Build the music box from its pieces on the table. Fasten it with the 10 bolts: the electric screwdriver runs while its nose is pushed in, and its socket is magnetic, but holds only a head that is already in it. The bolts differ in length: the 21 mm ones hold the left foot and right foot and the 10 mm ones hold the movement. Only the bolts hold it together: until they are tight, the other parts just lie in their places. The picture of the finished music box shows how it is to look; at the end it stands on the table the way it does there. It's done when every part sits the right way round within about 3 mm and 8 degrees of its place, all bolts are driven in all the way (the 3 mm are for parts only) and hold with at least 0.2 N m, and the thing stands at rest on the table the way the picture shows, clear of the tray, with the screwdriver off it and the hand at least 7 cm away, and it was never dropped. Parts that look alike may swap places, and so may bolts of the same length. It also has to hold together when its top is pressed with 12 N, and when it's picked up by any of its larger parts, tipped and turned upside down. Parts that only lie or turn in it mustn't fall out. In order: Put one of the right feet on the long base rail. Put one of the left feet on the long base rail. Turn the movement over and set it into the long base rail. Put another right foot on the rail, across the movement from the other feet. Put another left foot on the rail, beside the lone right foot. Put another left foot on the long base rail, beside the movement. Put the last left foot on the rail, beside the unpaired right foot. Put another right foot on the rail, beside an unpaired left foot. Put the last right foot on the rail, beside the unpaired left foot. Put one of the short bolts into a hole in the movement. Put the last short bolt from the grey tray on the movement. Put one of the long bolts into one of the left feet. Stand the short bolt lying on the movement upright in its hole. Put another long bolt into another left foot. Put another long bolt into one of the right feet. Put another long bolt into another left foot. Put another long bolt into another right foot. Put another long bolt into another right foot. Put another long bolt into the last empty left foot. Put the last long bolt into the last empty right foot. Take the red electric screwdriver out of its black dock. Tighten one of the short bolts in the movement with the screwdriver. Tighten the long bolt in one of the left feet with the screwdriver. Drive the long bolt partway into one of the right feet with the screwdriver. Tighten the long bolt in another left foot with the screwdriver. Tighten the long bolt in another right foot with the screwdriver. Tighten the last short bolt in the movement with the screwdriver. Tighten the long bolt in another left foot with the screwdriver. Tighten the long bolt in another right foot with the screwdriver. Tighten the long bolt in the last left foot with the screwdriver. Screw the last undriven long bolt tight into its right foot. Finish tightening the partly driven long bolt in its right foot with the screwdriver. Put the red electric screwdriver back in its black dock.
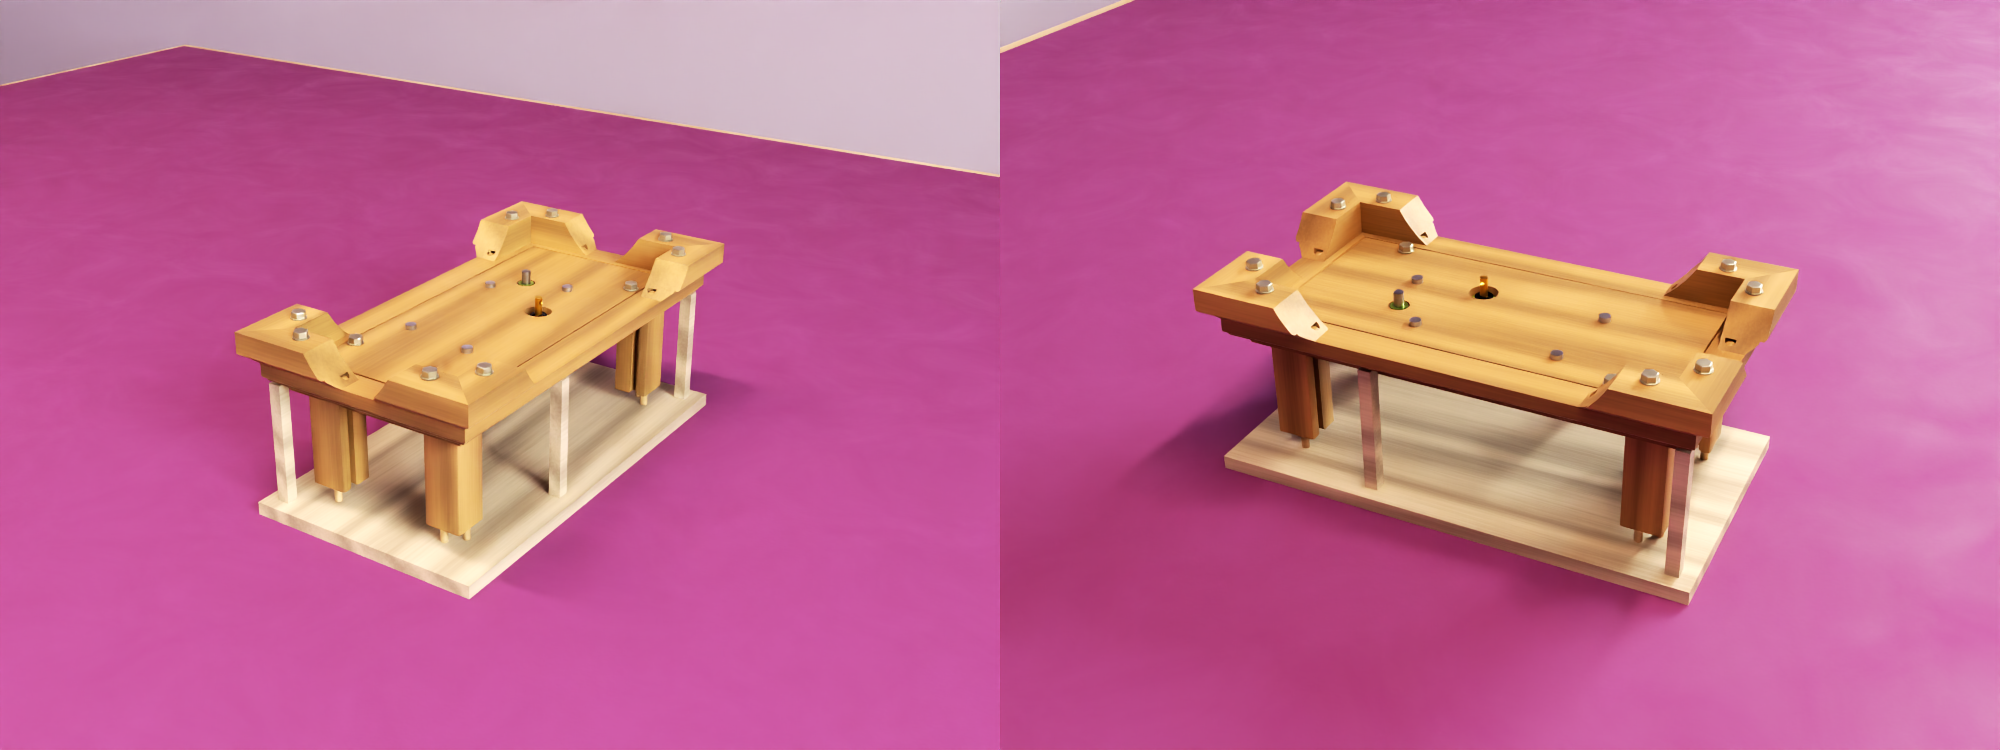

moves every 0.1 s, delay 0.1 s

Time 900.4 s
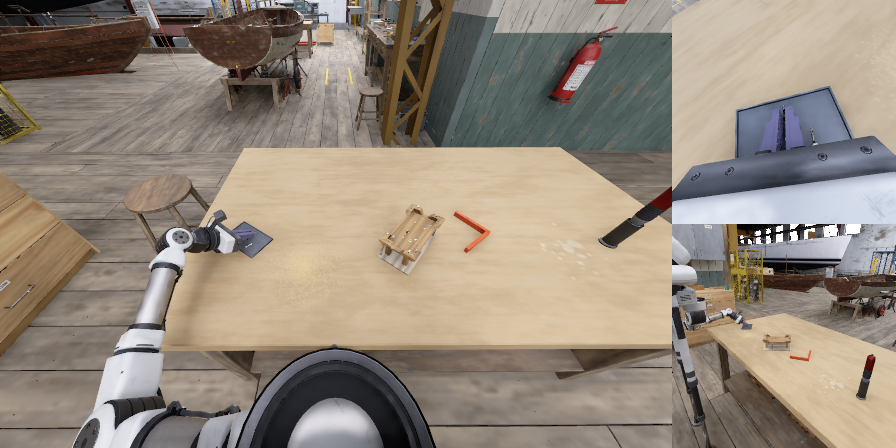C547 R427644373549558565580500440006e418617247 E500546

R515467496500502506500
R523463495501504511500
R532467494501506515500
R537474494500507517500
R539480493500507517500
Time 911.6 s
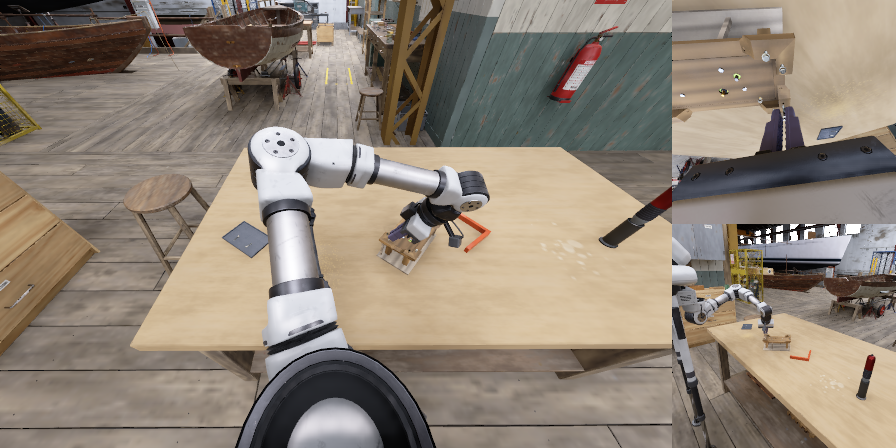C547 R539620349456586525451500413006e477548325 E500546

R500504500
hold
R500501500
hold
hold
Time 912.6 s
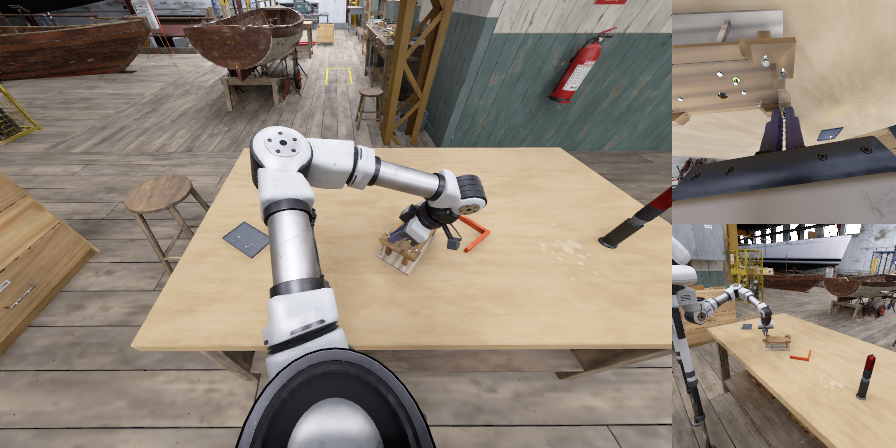C547 R539622349456586524452500413006e478548326 E500546

R501505500
R501505500500500500514
R500503500500500500504
hold
R500500501
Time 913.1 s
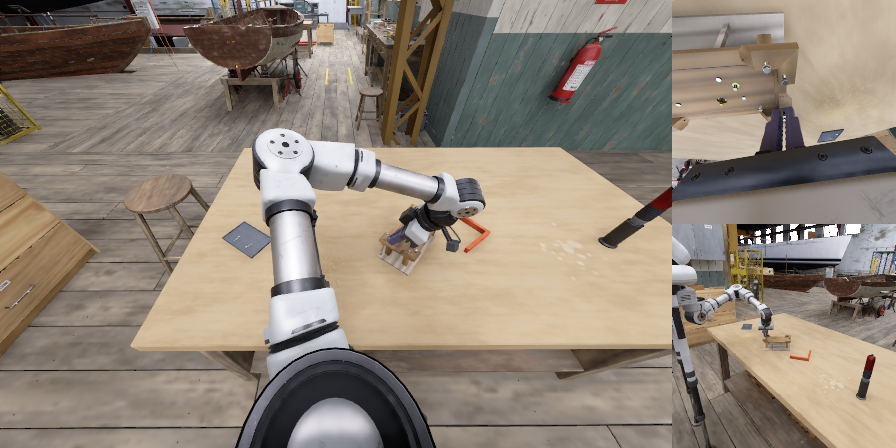C547 R539624349456586524452500413006e478549326 E500546

R501500501
hold
R500498500
R499495500
R500491500500500500505
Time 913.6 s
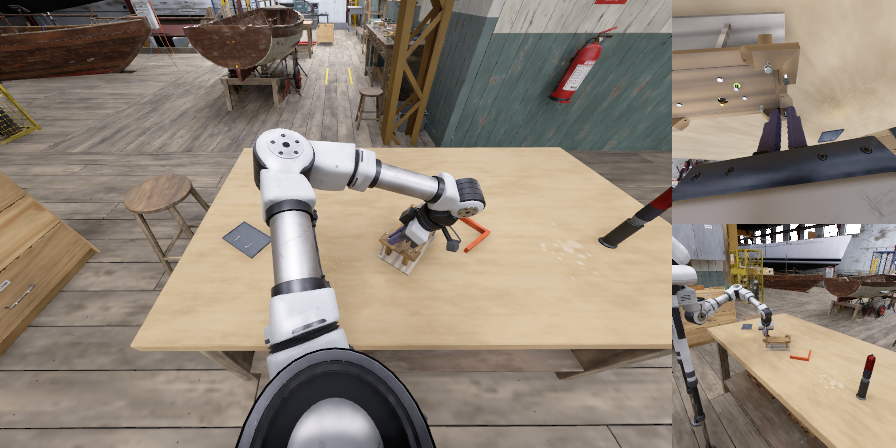C547 R539624349456586524452500413010e478549326 E500546

R501488499
R502485498
R501487499
hold
hold
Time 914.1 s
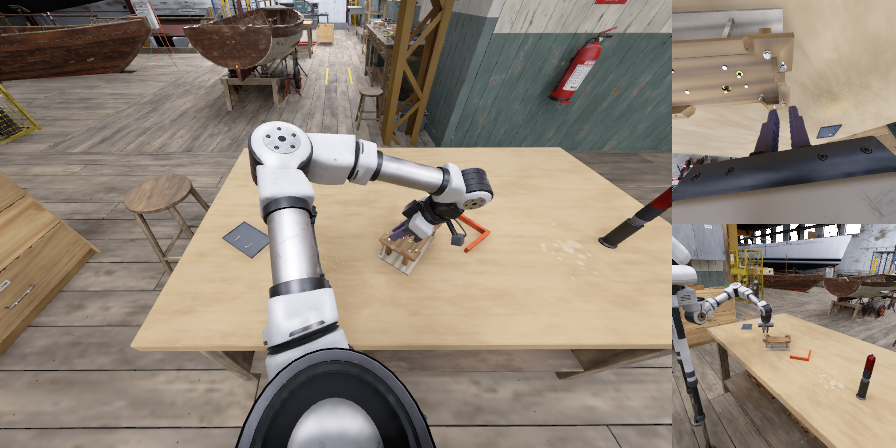C546 R540618349456586525451500413015e478546325 E500546

hold
R501500499
hold
R500500500
hold
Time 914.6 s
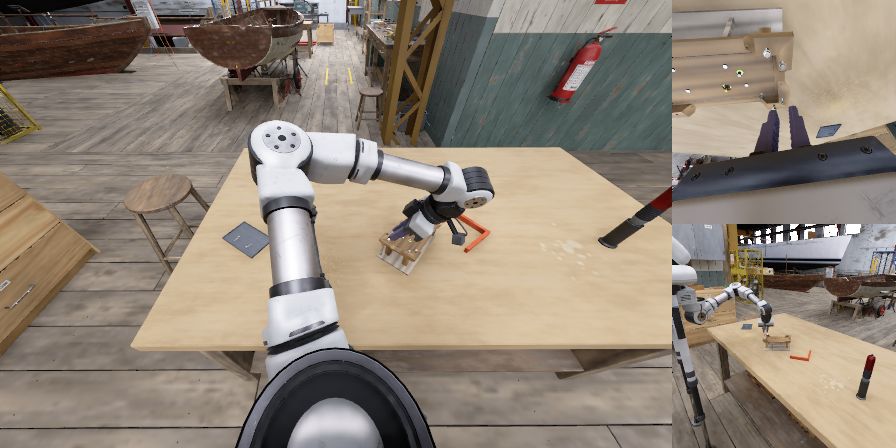C547 R540617348456586524452500413015e478546325 E500546

hold
hold
Re503490496
hold
hold
hold
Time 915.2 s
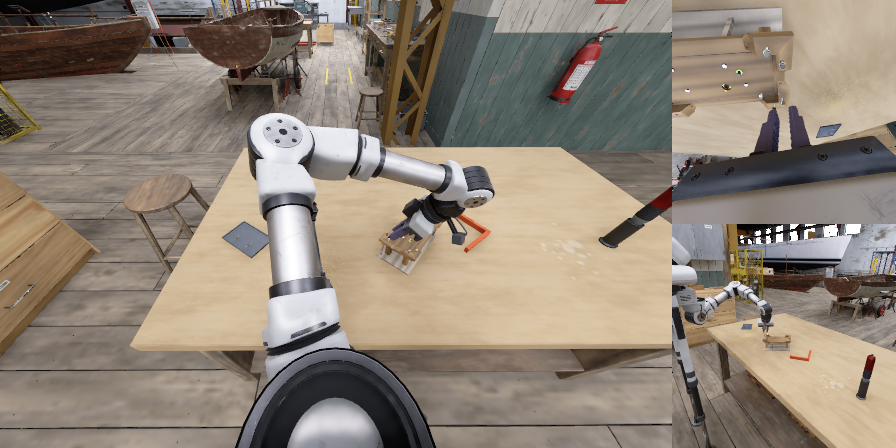C546 R540617348456586524452500413015e479543324 E500546

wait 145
R499498500
R494492500501499498500
R487487502504497495500
R477488504506494491500e463499487
R470491504508491488500e450512485
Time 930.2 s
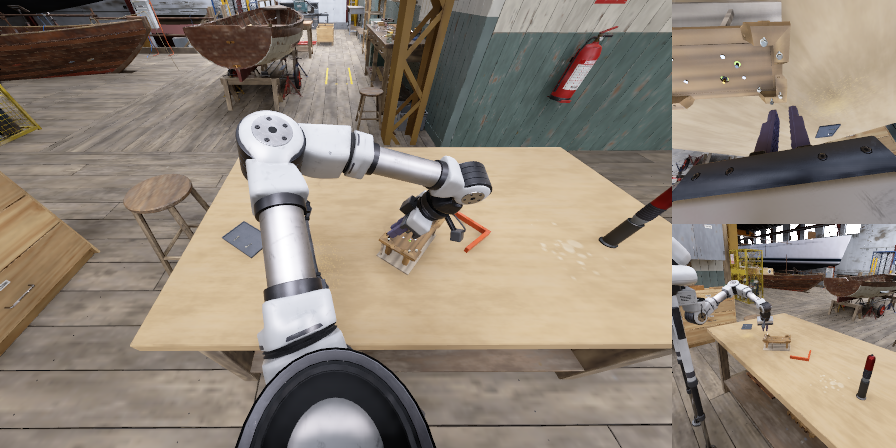C547 R537614349459587526453504412015e475541321 E500546

R466494504509490487500
R465495504509491487500
R464496503508491486500
R463499503507490486500e449514465
R463500502506490486500
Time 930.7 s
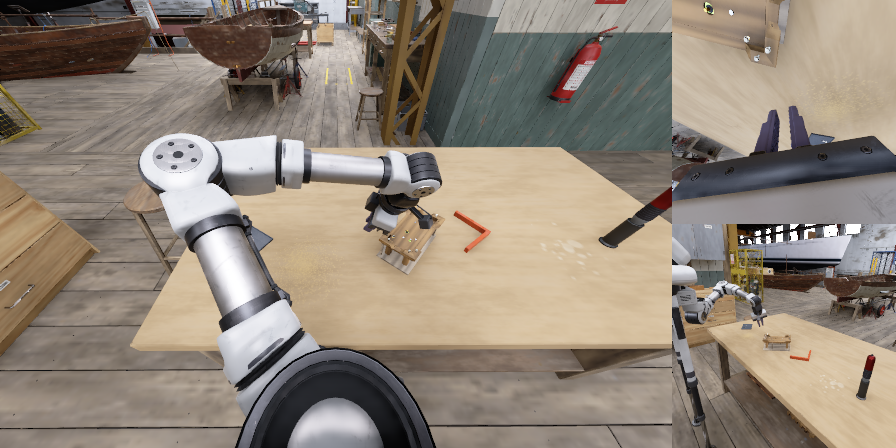C546 R519610351475591534472527408015e447545309 E500546

R464500502506491486500
R464500503506490486500
R464502503506490486500
R465503503506491485500
R465503503505491485500
